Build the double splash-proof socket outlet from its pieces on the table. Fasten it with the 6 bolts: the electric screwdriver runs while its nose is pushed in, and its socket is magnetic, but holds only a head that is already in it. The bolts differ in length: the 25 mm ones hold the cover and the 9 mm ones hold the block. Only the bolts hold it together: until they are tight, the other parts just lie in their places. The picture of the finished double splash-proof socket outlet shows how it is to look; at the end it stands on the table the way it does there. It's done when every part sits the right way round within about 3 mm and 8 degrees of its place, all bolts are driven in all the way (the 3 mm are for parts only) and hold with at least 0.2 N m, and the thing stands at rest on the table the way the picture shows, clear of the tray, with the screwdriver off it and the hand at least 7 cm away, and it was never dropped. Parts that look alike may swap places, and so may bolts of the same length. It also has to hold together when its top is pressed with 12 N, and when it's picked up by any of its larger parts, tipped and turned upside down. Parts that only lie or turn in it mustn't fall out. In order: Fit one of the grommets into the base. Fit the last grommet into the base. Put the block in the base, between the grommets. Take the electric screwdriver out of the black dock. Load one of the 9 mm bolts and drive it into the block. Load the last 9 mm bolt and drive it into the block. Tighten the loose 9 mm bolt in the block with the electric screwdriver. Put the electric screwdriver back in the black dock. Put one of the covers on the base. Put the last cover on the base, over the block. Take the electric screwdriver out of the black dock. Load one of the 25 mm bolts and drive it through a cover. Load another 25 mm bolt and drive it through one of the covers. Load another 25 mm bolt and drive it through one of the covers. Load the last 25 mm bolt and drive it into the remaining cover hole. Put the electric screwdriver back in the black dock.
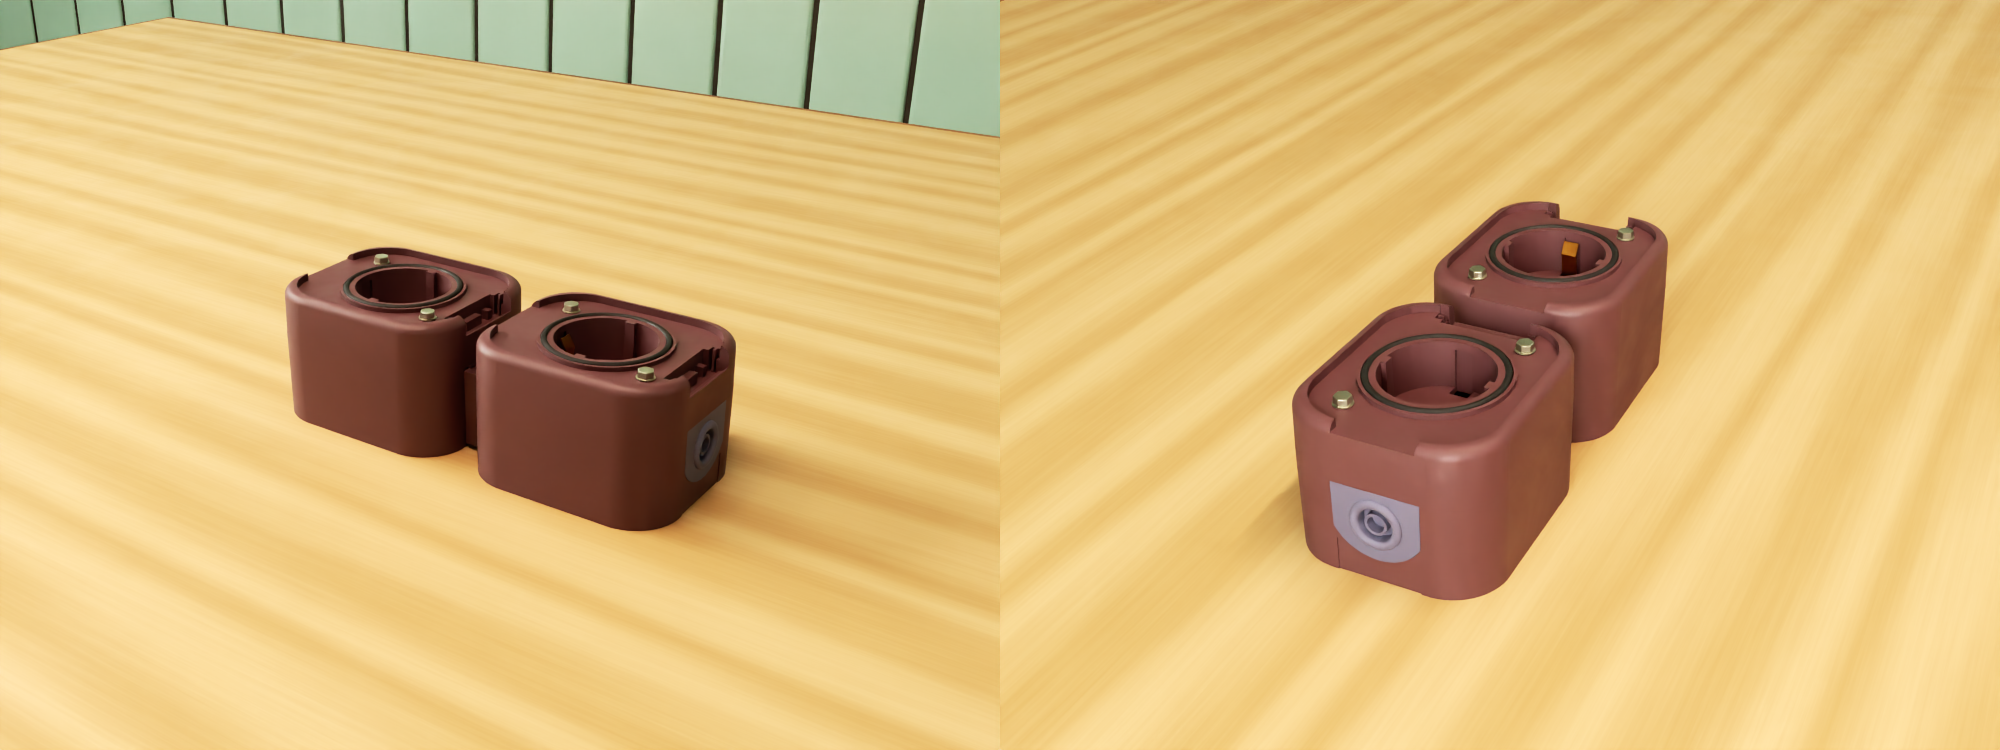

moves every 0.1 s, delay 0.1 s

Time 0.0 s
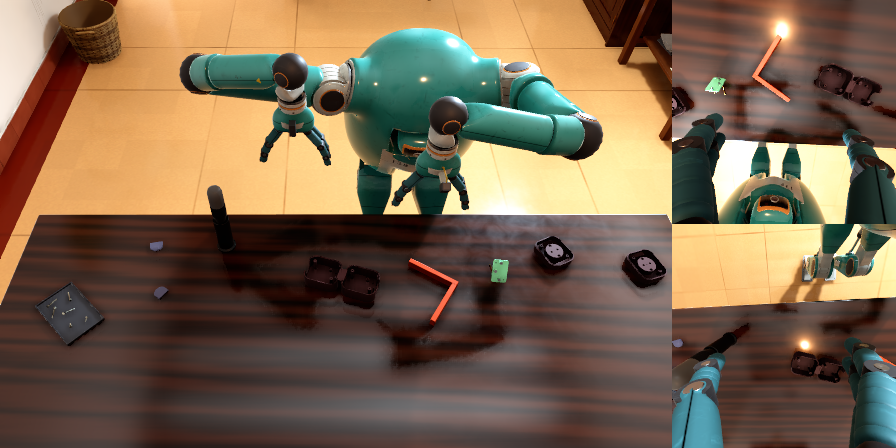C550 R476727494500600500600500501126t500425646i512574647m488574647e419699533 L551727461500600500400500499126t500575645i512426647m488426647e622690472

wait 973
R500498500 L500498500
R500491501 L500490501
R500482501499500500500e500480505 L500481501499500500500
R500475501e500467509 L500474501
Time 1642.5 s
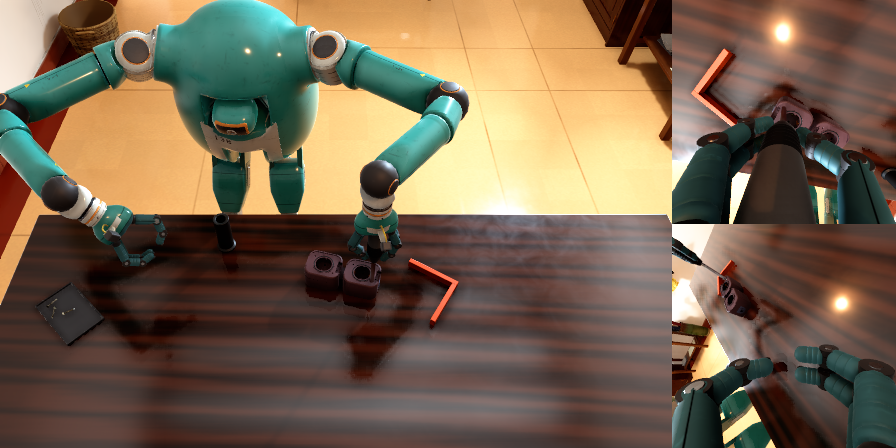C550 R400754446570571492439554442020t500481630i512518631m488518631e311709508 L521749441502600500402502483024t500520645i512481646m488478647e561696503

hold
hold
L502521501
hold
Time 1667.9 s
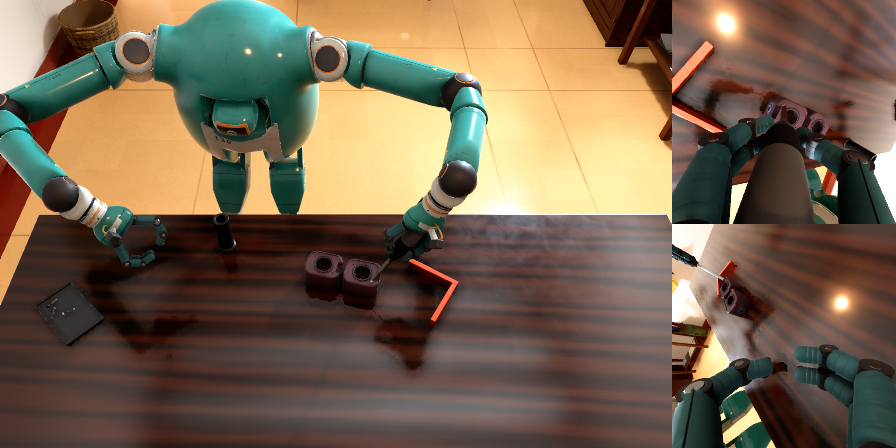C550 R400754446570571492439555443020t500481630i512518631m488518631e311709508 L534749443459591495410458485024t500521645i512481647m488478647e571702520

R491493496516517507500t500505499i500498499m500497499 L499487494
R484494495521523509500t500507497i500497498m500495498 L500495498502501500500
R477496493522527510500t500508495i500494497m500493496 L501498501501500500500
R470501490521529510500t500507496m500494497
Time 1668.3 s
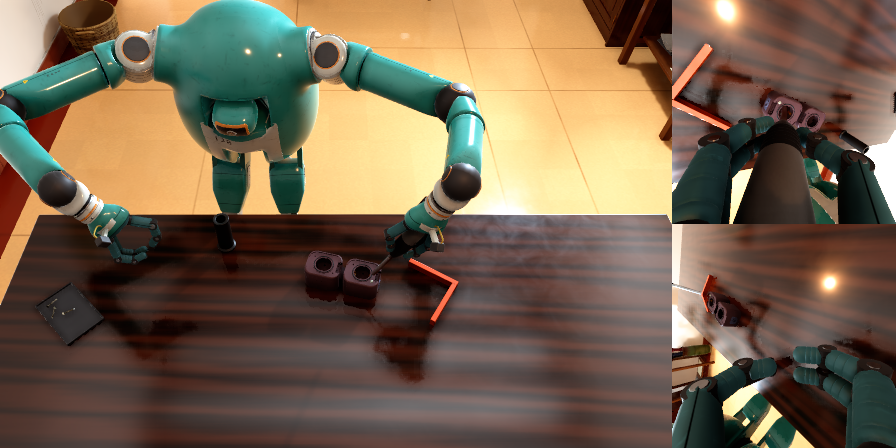C550 R396752444561579493423558473014t500485629i512516630m488516630e312703506 L534743440459591503410460485024t500521645i512481647m488478647e567703512

R463507488520530511500t500507497i500493498m500494498e501486498
R460511487518530511500t500504499i500496499
R460514486516530510500t500504499i500496499m500496499
R460516487514529510500t500501501i500498500m500498500
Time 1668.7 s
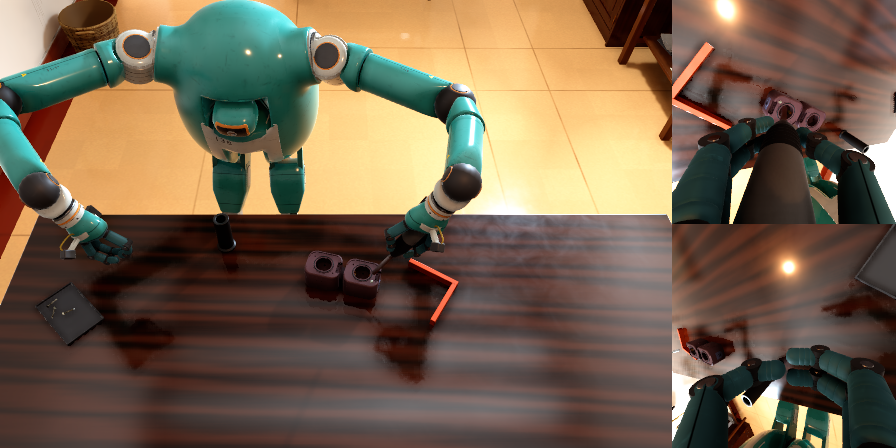C550 R380755440545589495415545526000t500493625i512510627m488509627e313698505 L534743441459591504410460485024t500521645i512481647m488478647e567703512

R460519488513528510500t500501501i500498501m500499501
R461521487511529510500t500494505i500502504m500503504
R462523485510530511500
R465525485509531511500
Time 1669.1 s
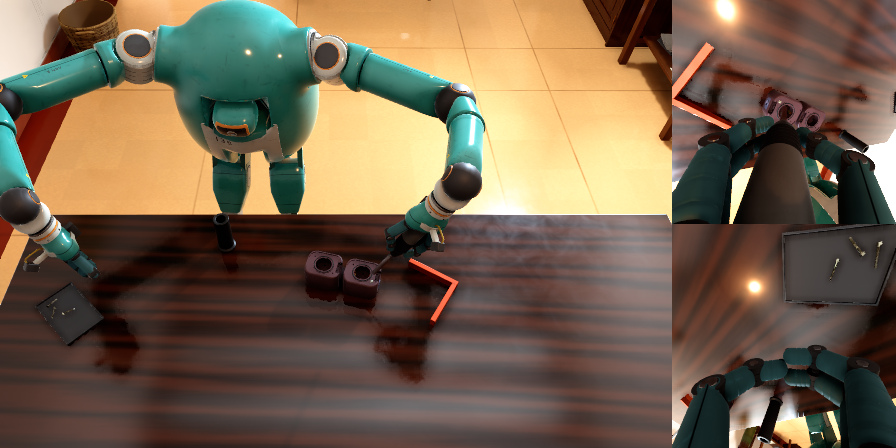C550 R362763434530595497431524569000t500494626i512508628m488508628e314698504 L534743441459591503410460485024t500521645i512481647m488478647e567703512

R469528487508533511500
R474530490506534512500
R480529493505533512500e512505489 L500499500
R488526496503529511500
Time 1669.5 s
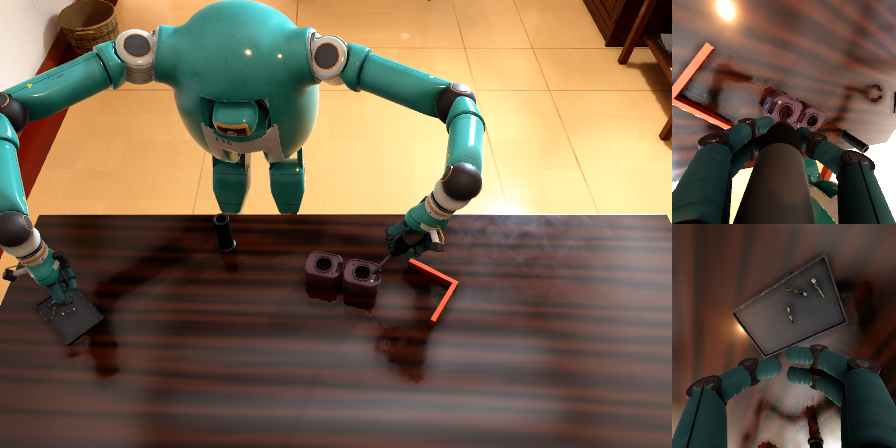C550 R348775428513599498471505595004t500489629i512510631m488510631e318702499 L534743441459591503410460485024t500521645i512481647m488478647e567703512

R493518498502521508500
R497514501501513505500
R498504500500506502500
hold
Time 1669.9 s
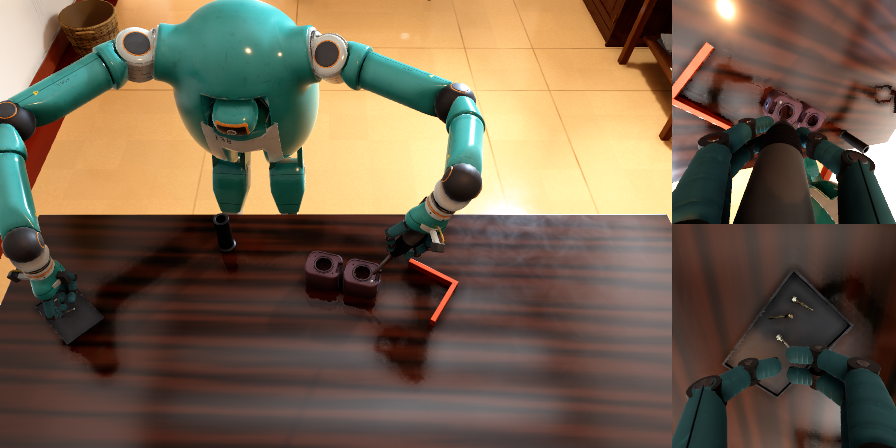C550 R343784427500600500503500600004t500489629i512510631m488510631e322704496 L534743440459591504410460485024t500521645i512481647m488478647e567702512

hold
hold
hold
hold
hold
hold
hold
hold
hold
hold
hold
hold
hold
hold
hold
Lm500516494
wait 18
R500501500
R501505501500501500500
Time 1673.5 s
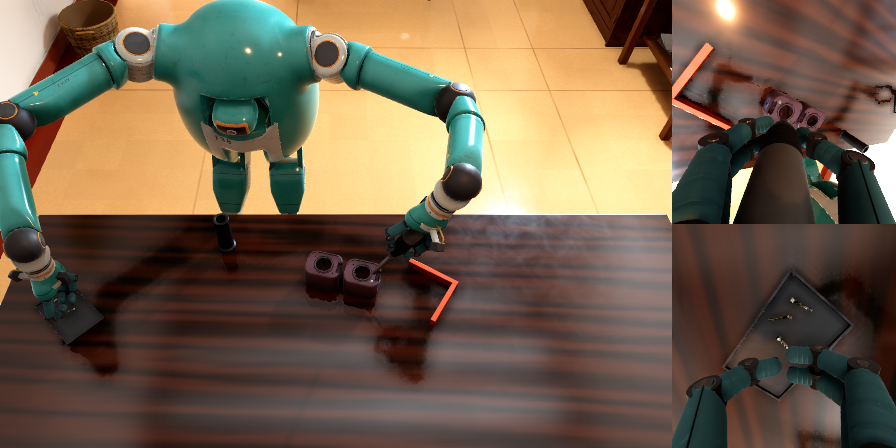C550 R343784427500600500504500600004t500489629i512510631m488510631e322704495 L534743441459591503410460485024t500521645i512481647m488478647e567702512

R501510501500502500500
R500513501500502500500
R500513501500502500500
R500510501
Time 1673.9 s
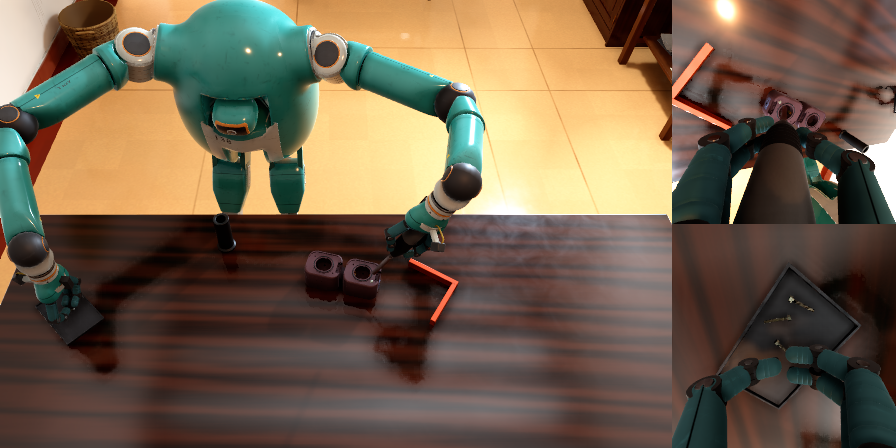C550 R344788428500600500507500600004t500489629i512510631m488510631e322706495 L534743441459591503410460485024t500521645i512481647m488478647e567702512

R500506500
R500503500
hold
hold
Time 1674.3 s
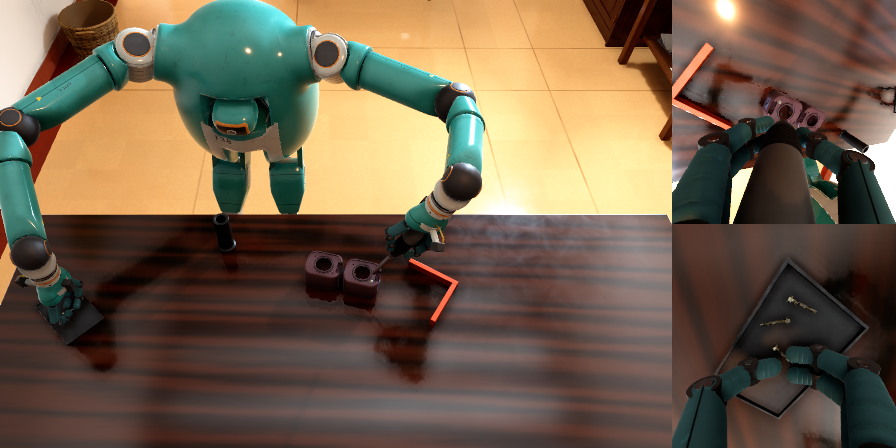C550 R344791428500600500507500600004t500489629i512510631m488510631e323707495 L534743441459591503410460485024t500521645i512481647m488478647e567702512

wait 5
R500501500
hold
R500501500
R500501500
R500502500t500505500i500495500m500495500
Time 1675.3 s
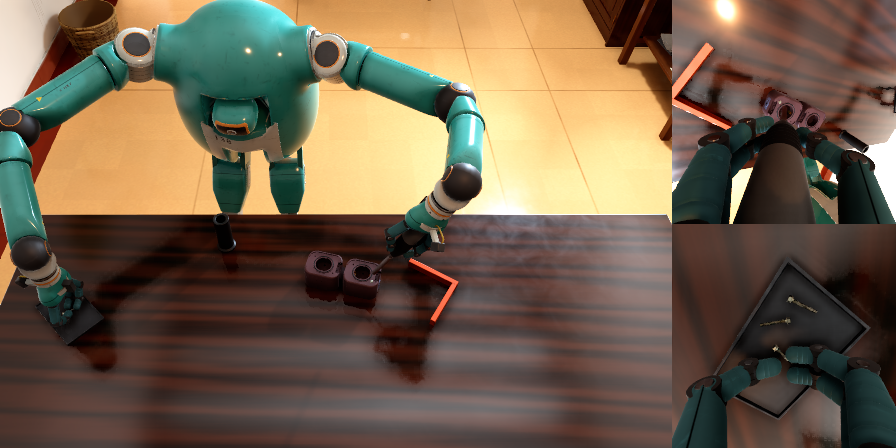C550 R344791428500600500507500600004t500489629i512510631m488510631e323707495 L534743441459591503410460485024t500521645i512481647m488478647e567702512

hold
Rt500505500i500495500m500495500
Rt500501499i500499499m500499499
Rt500503498i500498498m500498498
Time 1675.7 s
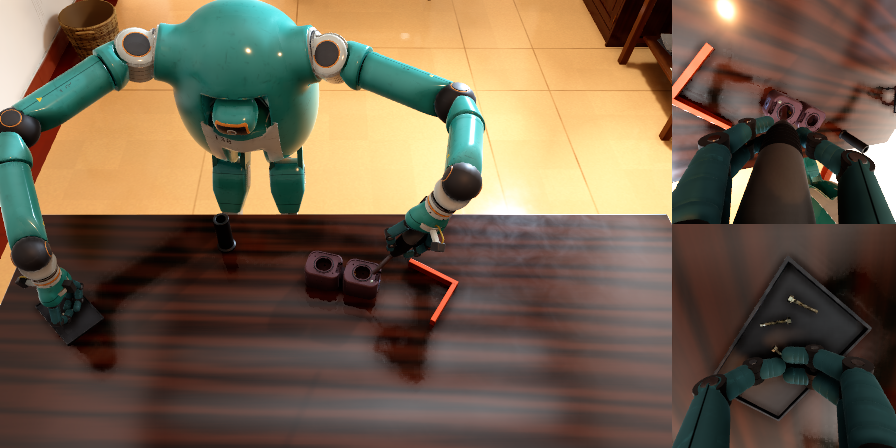C550 R344792428500600500507500600000t500493629i512506631m488506631e323708495 L534743441459591503410460485024t500521645i512481647m488478647e567702512

Rt500504497i500496498m500496498
hold
Rt500502500i500498500m500499500e497507502
Rt500502499
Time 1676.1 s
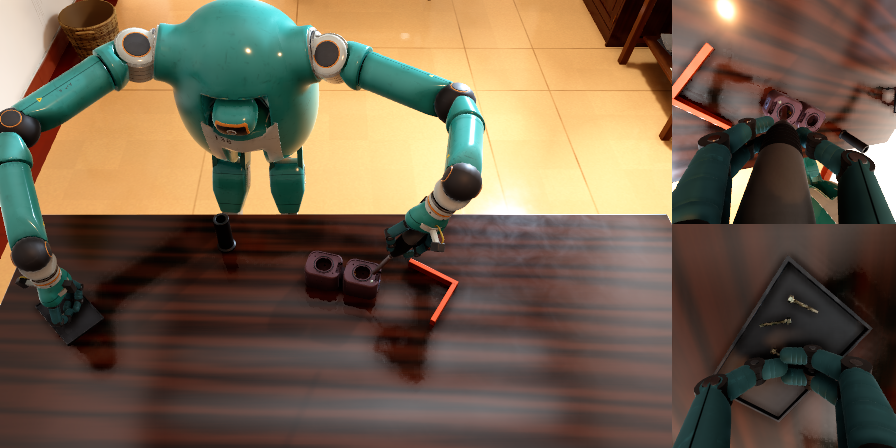C550 R344792428500600500507500600000t500495628i512504630m488504629e323708495 L534743441459591503410460485024t500521645i512481647m488478647e567702512

R499501501m500499499
hold
hold
Rm500499500
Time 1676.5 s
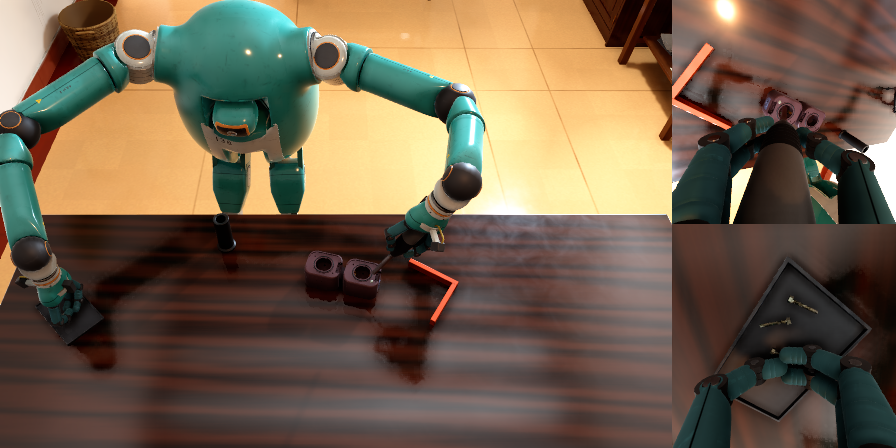C550 R343792428500600500507500600000t500495629i512504630m488504630e322709495 L534743440459591503410460485024t500521645i512481647m488478647e567703512

hold
hold
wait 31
R500499500 L498495500500500501500i500515494
R500497500 L494490500500501503500
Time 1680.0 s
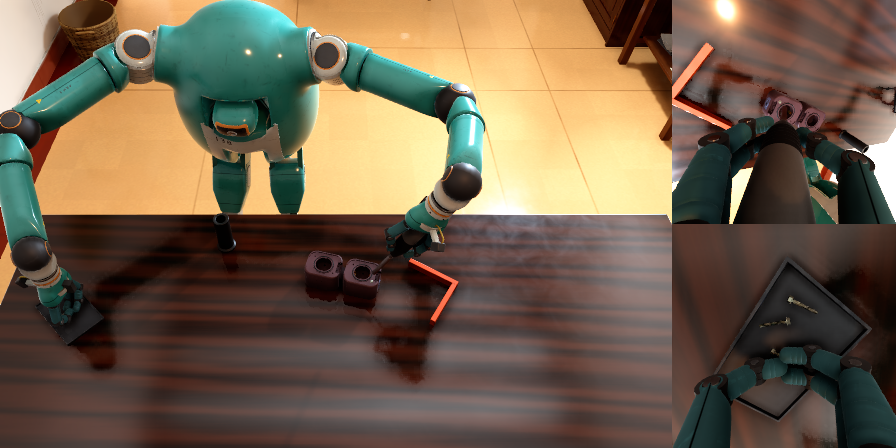C550 R344792428500600500507500600000t500495629i512504630m488504630e322709495 L534743441459591503410460485024t500521645i512481647m488478647e567703512

R501488500 L484484499499502504500
R504475501499498499500 L471481500499502506500t500481493
R509470502498488496500 L460481500499502506500
R513474504498475492500 L454484499499502506500
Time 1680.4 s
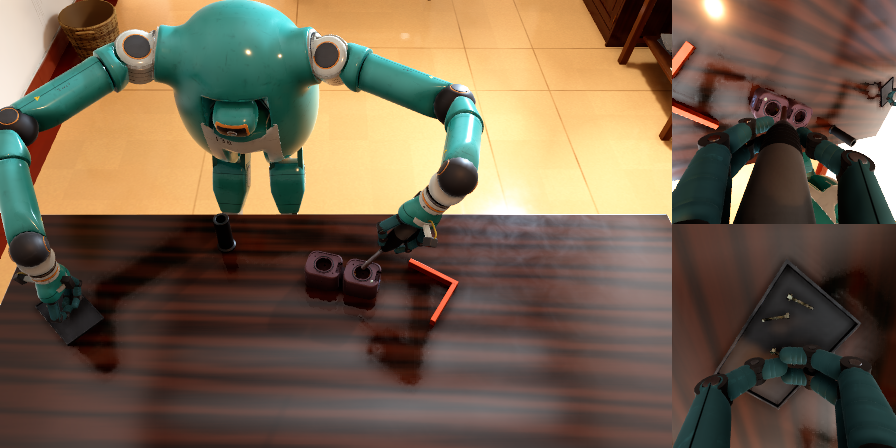C550 R344786428501600500506500600000t500495629i512504630m488504630e321707496 L527737440453588504412454487024t500521645i512481646m488478647e566702510

R516478506497467489500 L452487499500502505500
R519481507495465488500 L453488500500502505500
R522483508493465488500 L453490500499502505500
R525484509492465488500 L453492500499501504500
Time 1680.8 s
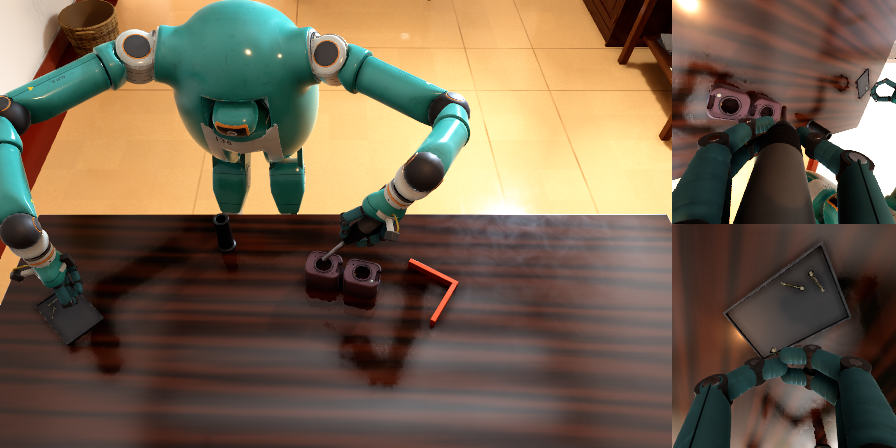C550 R352776430516599498463508593000t500495629i512504630m488504630e317703500 L506731440447585505416447490024t500521645i512481646m488478647e562704504

R528486510490466488500 L453494500499501504500e487503485
R530488510488466489500 L452494500499501504500
R531491511487467489500 L452494500500501504500
R533493512485467489500 L451495499500501504500
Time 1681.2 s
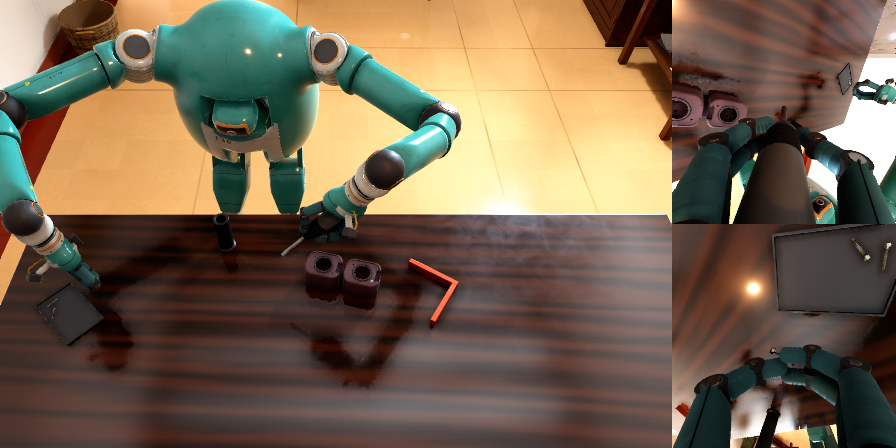C550 R364769434534594496425529559000t500495629i512504630m488504630e314703504 L485728440442581504419442493024t500520645i512481646m488478647e556706498

R533492513483468489500 L451495499499501504500
R534492513482469489500m500498499 L450495499499501504500
R534494513481470489500t500503499i500498499 L450496500499501504500
R533496512480470489500t500503498e499510503 L451496500499501504500
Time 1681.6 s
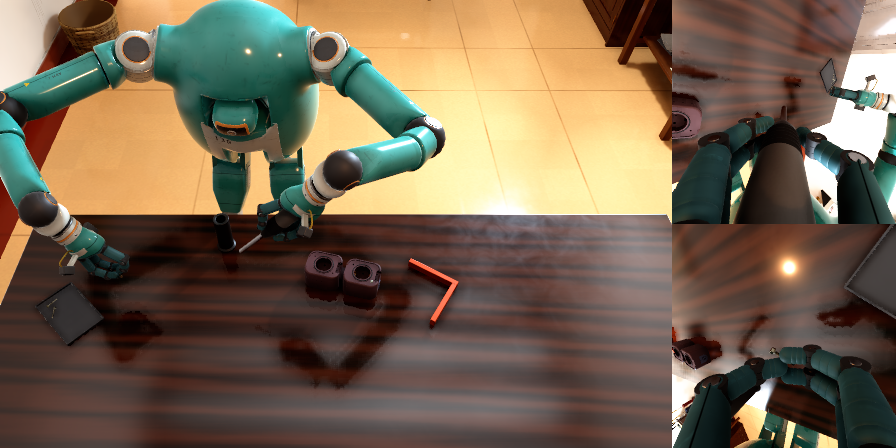C550 R380766439551586494414551509000t500495629i512504630m488504630e312707507 L463726440437578505422438494024t500520645i512481646m488478647e546709489

R531497511479472490500t500504498i500497499m500497499 L452496500499501504500
R529497509478474490500i500497498 L454496501499501504500
R522498507481479492500 L464496501499501504500
R514499504487486495500 L476497500
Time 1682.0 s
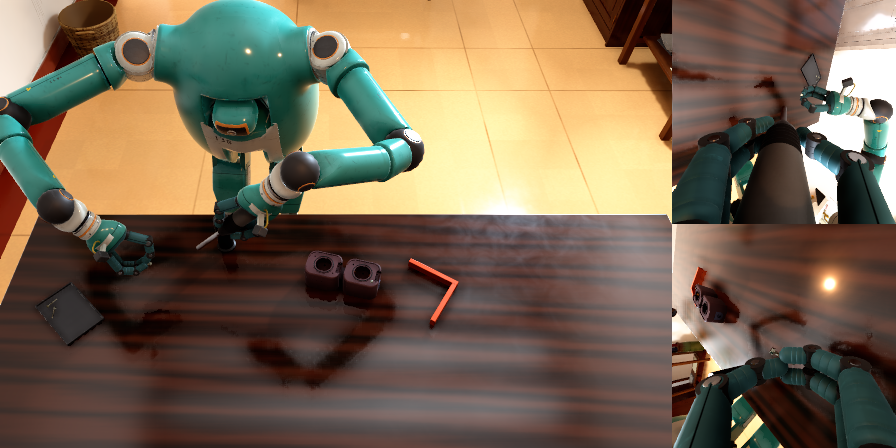C550 R394764444566575493430557457000t500495629i512504630m488503630e312712508 L442725440433574506426433496024t500520645i512481646m488478647e534710481

R508499502493493497500t500503498i500497499 L488498500
L496499500500500501500
R500500501
hold
